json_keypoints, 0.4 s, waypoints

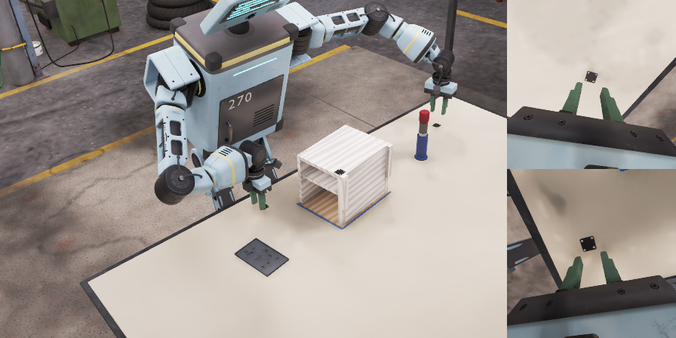R 235 -111 29, 0 0 -100, 100 3 0, 34. L 298 731 75, -1 0 -100, -97 -26 1, 34. Base. Camera 1564 -951 1272, -69 44 -57, 59 80 -10
{"right": {"points": [234.8, -111.1, 148.8, 208.1, -111.7, 28.8, 262.2, -110.2, 28.9]}, "left": {"points": [299.5, 731.2, 194.5, 272.2, 723.6, 74.8, 324.6, 737.6, 74.2]}, "base": [0.0, 0.0, 0.000]}

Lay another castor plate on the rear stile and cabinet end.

{"right": {"points": [234.9, -111.1, 148.7, 208.1, -111.8, 28.7, 262.2, -110.3, 28.8]}, "left": {"points": [294.7, 752.5, 155.1, 268.0, 747.2, 35.1, 321.1, 758.5, 35.1]}, "base": [-0.1, 0.1, 0.000]}
